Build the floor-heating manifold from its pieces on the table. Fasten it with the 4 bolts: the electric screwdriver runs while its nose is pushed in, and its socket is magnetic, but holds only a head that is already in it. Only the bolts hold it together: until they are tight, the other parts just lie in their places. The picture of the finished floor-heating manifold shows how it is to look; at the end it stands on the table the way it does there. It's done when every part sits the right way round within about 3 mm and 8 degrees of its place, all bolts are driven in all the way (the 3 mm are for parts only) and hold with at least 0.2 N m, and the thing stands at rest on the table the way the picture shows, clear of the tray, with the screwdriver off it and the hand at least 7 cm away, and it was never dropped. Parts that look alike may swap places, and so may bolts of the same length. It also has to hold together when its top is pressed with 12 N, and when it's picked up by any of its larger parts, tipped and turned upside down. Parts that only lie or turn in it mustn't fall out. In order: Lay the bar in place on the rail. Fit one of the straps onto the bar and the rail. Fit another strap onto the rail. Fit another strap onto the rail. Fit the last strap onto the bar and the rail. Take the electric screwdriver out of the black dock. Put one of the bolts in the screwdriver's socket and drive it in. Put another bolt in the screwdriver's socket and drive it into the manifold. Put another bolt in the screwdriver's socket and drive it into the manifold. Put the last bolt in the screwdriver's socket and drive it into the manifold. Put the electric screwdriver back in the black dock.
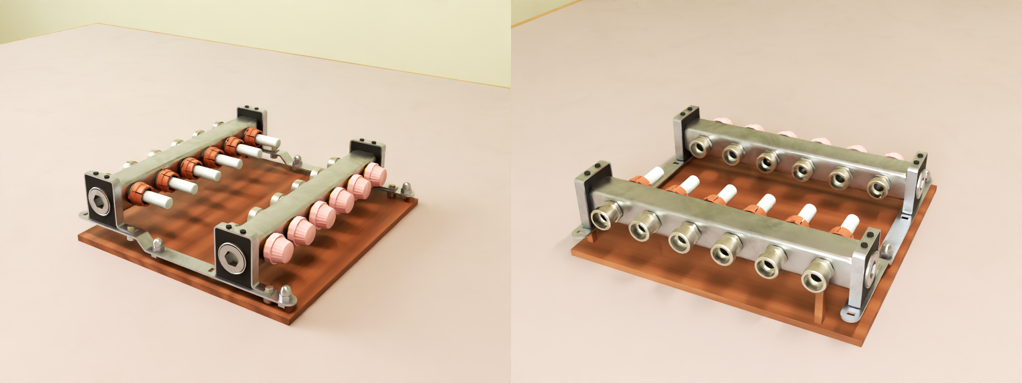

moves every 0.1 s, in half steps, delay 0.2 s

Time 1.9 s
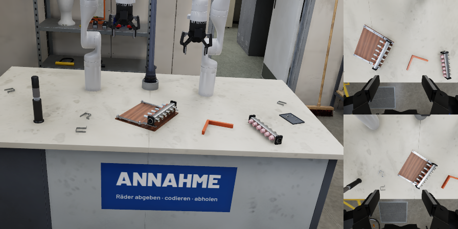C525 R449609681500600499600500504085e398527742 L533619669500600500600500504085e567529739

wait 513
R497500500500502500500 L503500500500498500500
R493500499500506500500 L507502499500494500500
R484500496500514500500 L513508496497486500460
R473500493500524500500 L521514493496478499460
R465500491500532500500 L528518494496470499460
R459500491500536500500 L532518493493466499500
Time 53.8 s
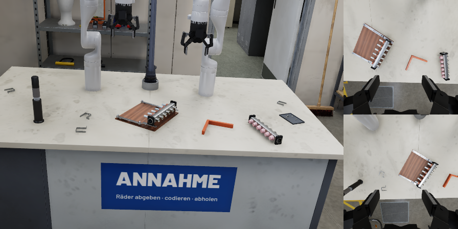C525 R447609681500600499600500499085e398527742 L534620669500600500600500509085e567529740

R457500489500536500500 L531520491493466499470
R457498489500538500500 L531518488493464499500
R457498489500538500500 L532520490494464497500
R457500489500538500500 L532518493494464497500
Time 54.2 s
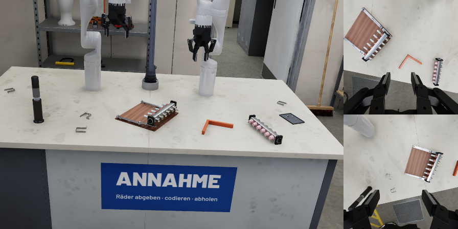C525 R439609679500600499597500474085e397527746 L541624667501600496595500532045e566528743

R457502486500538500500 L534520491494464497500
R459502488500538500500 L534520491493464496500
R457500489500536500500 L534520491494466494500
R456498491500536500500 L531520491496466496500
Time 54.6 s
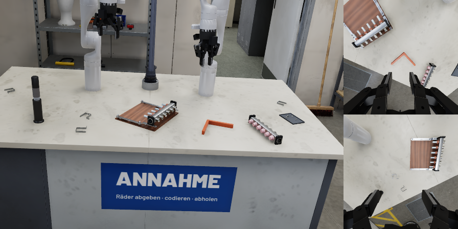C525 R430609677500600499586500448085e397527748 L548628665505600493583500556038e566528743

R455498492500538500500 L532520490496464496500
R456500491500538500500 L534520491494464494500
R456502491500538500500 L534520491496464493500
R457500489501536501500 L534522491497464494500
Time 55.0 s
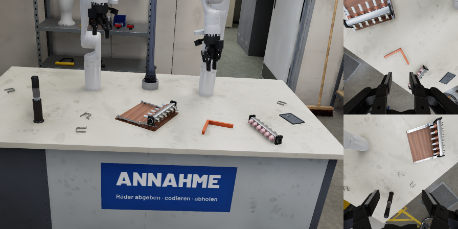C525 R421609675500600499568500427085e396527750 L555632663510599491566500576038e566529741

R459500491500536503500 L534520491497466494500
R457500489499538501500 L534520491497466494500
R457500489500538500500 L531520491497464494500
R457500489500538500500 L532520490499464493500
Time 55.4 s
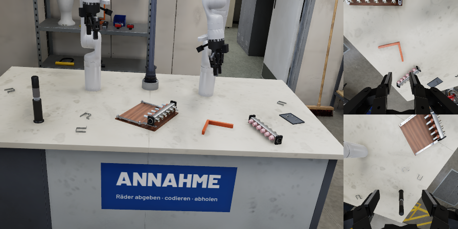C525 R411609673499600500543500410085e396527750 L563637661517598493541500591038e566530736

R460502489500536500500 L532520490499464493500
R462500491500534500500 L534520491499464493500
R467500490500528500500 L532520493499466493500
R477500495500520500500 L534522491499466493500
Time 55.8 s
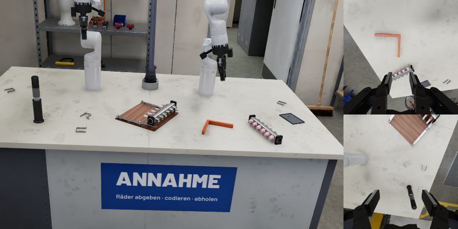C525 R403609671499600500520500402085e396527749 L569641659522597496518500598038e566531731

R487500496500512500500 L532520490500464494500
R496500499 L535520490501464493500
L534520491501464493500
L534520491501464493500
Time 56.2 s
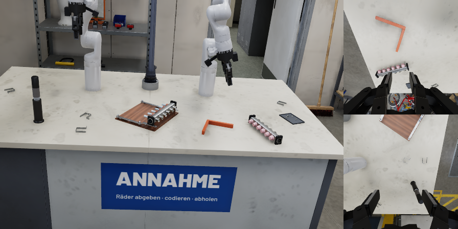C525 R398609670500600500504500400085e396527748 L576645657527596502492500600038e566533724

L534518491501464493500
L534520491503466494500
L532522493503466494500
L532522493503464494500
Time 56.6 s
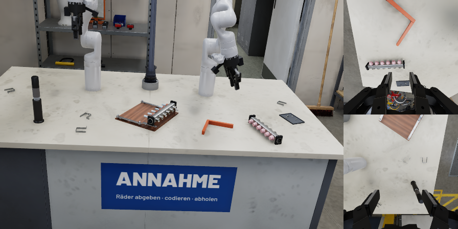C525 R398609670500600500504500400085e396527748 L583650655530595511466500594038e565537715

L532522493503464494500
L535520493503464494500
L532520493506464494500
L532520493506464494500
